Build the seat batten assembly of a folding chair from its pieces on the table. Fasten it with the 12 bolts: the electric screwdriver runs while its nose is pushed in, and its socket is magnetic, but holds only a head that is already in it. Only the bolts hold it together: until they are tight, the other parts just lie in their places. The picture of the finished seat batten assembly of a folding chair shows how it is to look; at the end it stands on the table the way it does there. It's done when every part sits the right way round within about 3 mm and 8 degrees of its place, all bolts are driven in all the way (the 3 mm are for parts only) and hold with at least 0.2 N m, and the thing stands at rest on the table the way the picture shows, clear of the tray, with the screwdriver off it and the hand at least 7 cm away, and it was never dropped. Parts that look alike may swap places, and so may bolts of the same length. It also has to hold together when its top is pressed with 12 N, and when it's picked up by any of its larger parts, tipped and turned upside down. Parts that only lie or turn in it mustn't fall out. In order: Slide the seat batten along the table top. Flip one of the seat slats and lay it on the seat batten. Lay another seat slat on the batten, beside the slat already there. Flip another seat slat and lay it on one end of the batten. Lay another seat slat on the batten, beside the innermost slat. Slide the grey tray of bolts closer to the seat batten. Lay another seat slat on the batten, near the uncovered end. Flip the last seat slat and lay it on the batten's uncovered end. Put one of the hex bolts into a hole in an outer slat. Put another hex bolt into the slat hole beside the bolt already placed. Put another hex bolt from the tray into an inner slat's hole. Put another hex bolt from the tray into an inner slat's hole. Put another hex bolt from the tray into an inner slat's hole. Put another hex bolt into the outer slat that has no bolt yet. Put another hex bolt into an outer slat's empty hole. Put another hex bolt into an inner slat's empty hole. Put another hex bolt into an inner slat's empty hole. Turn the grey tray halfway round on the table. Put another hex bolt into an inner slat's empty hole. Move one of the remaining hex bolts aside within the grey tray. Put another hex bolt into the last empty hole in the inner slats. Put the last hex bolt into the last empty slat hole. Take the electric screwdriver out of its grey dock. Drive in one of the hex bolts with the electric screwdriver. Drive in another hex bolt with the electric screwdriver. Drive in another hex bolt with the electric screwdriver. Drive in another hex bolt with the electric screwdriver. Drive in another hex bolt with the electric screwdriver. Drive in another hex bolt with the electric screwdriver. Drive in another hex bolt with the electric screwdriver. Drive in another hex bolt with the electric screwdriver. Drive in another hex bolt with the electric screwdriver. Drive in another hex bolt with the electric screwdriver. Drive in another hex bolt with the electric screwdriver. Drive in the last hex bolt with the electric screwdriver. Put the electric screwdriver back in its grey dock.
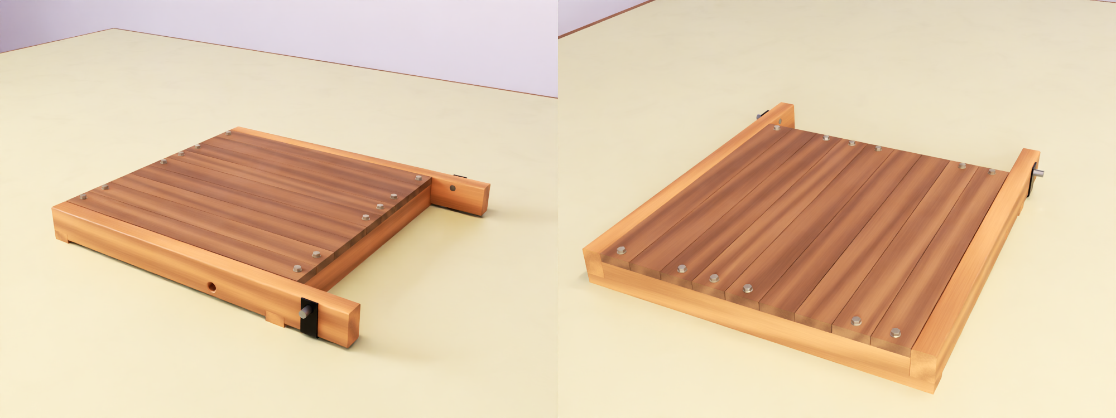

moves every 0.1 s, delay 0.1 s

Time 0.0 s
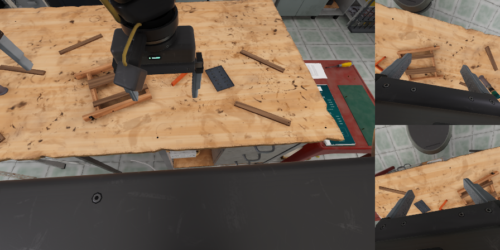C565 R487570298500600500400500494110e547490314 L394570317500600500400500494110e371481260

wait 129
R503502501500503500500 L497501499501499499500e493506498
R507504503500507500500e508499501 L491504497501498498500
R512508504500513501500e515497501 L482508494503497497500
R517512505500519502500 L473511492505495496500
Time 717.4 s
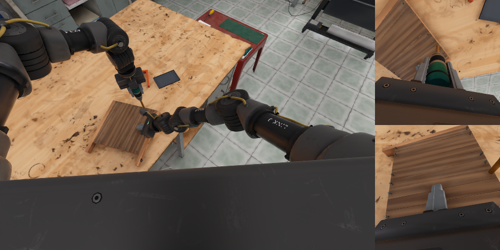C565 R435689336425563520526500596000e536607312 L440658366500600499592500540035e405563324

hold
hold
hold
hold
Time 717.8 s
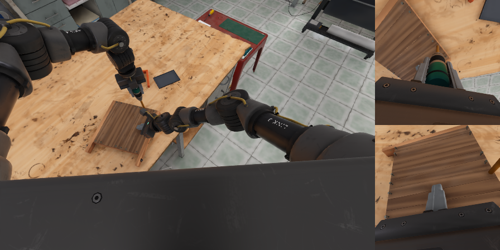C565 R435689337425563520526500596000e536607312 L440658366500600499592500540035e406563324

hold
hold
hold
hold
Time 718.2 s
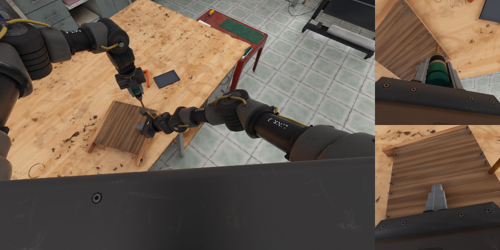C565 R435689336425563520526500596000e536607312 L440658366500600499592500540035e406563324

L500506500
hold
L499507501
L499506501
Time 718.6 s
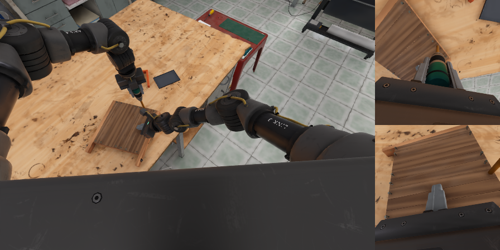C565 R435689336425563520526500596000e536607312 L440658366500600500592500540035e405563324

hold
L500506501
L500507501
hold
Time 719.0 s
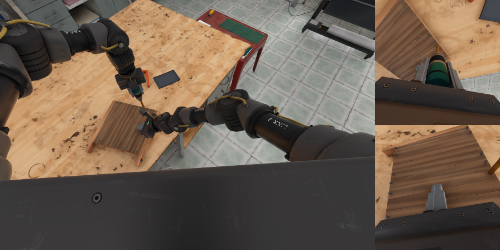C565 R435689336425563520526500596000e536607312 L440659366500600499591500540035e406563324

hold
L499506501
hold
hold
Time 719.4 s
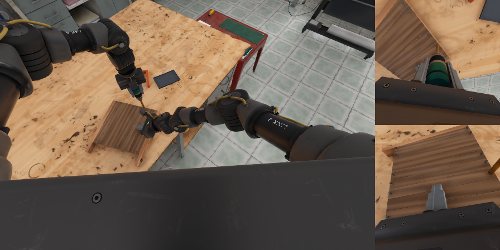C565 R435689336425563520526500596000e536607312 L440659366500600499592500540035e405563324

hold
hold
hold
hold
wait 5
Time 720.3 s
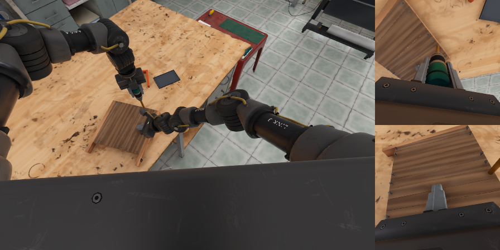C565 R435689336425563520526500596000e536607312 L440659366500600499592500540035e405563324

hold
hold
hold
hold
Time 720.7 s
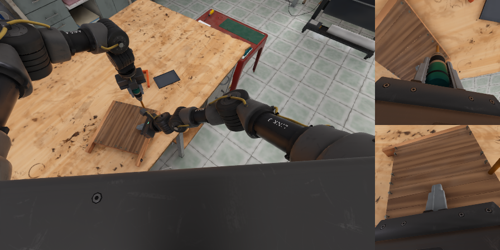C565 R435689336425563520526500596000e536607312 L440659366500600499592500540035e405563324

hold
hold
hold
hold
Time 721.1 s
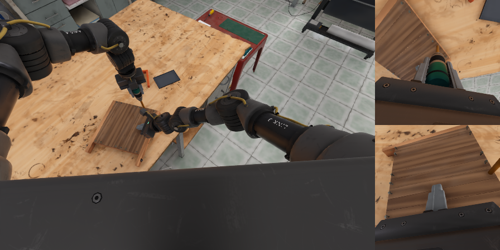C565 R435689336425563520526500596000e536607312 L440659366500600499592500540035e405563324

hold
hold
hold
hold
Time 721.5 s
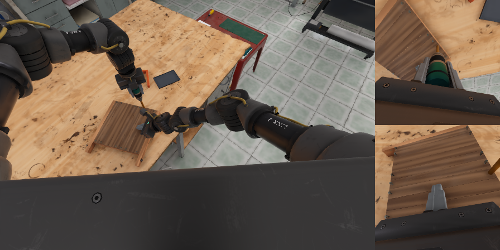C565 R435689336425563520526500596000e536607312 L440659366500600499592500540035e405563324

hold
hold
hold
hold
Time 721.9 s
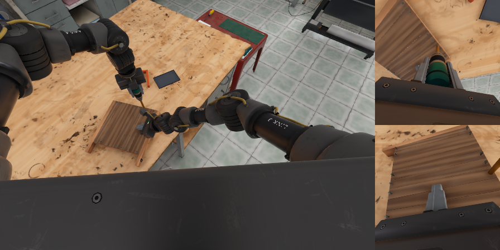C565 R435689336425563520526500596000e536607312 L440659366500600499592500540035e405563324

hold
hold
hold
hold
hold
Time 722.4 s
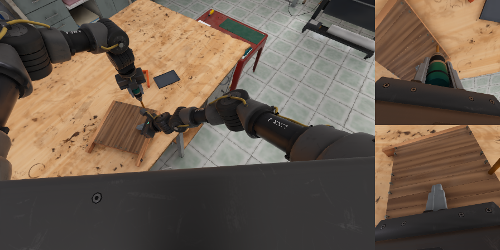C565 R435689336425563520526500596000e536607312 L440659366500600499592500540035e405563324

hold
hold
hold
hold
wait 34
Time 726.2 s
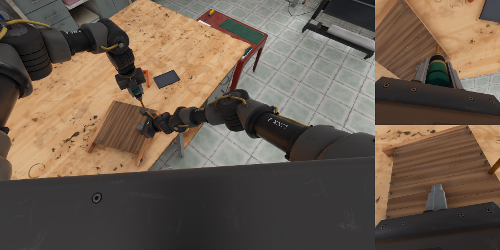C565 R435689336425563520526500596000e536607312 L440659366500600499592500540035e405563324

hold
L500504501
L500500501
L498495502
L495490502
L490484503
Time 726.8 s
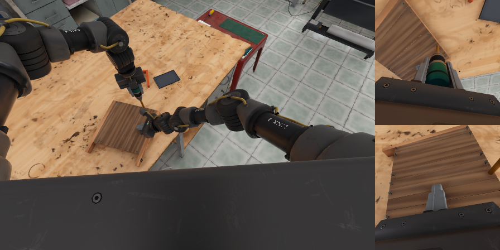C565 R435689336425563520526500596000e536606311 L439657366501600499592500540035e404562323

L487481502
L488485502
L490490503
L494495502
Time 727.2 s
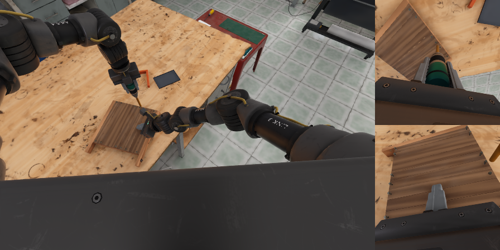C565 R435689336425563520526500596000e536606312 L435651367501600499592499539035e401557323

hold
L500500501
hold
hold
hold
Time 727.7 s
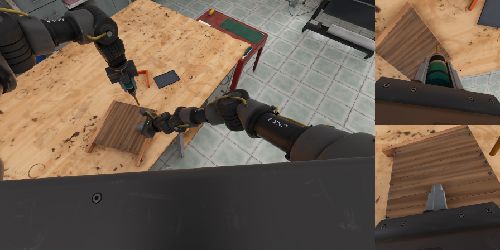C565 R435689336425563520526500596000e536606311 L434650367501600499592500540035e400557323

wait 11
L499501501
L497503502
L497505502
L498506502
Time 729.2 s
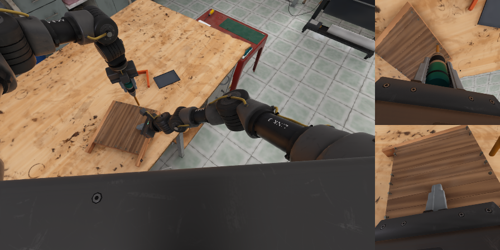C565 R435689336425563520526500596000e536606311 L433651367501600499592500540035e400558323

L499507501
L500507501
L500506501
L499506501
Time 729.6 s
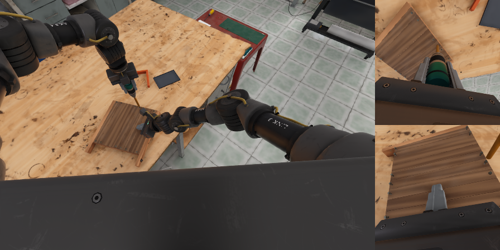C565 R435689336425563520526500596000e536606311 L433654367501600499592500540035e401560323

L499506501
L499506500
L500506500
L500507500
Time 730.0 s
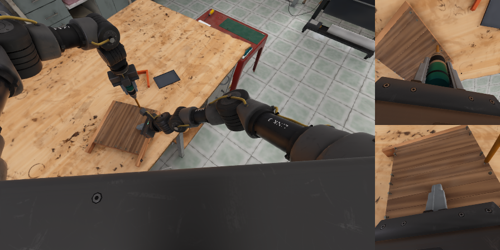C565 R435689336425563520526500596000e536606311 L433656367501600499592500540035e401561323

L500507500499500500500
hold
hold
L499505500
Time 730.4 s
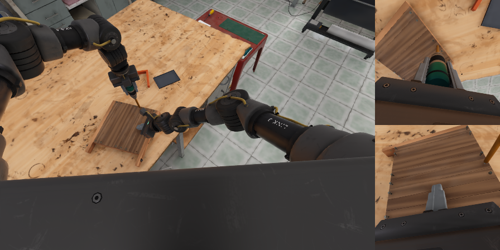C565 R435689336425563520526500596000e536606311 L433657368500600500592500540035e402561323

L499506500
hold
hold
L500506500
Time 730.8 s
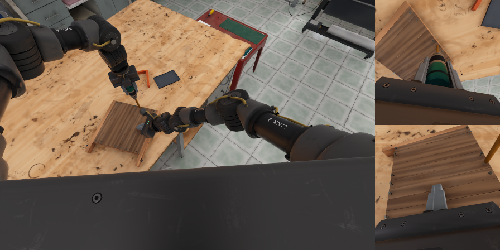C565 R435689336425563520526500596000e536607312 L433657368500600499592500540035e402562323

hold
hold
L499506500
hold
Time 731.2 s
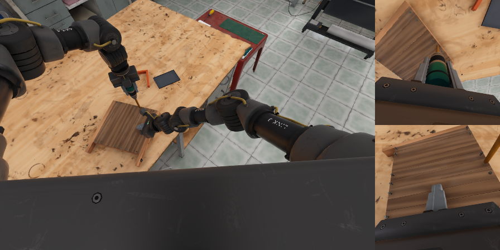C565 R435689336425563520526500596000e536607312 L433657368500600499592500540035e402562323

hold
L500506500
hold
hold
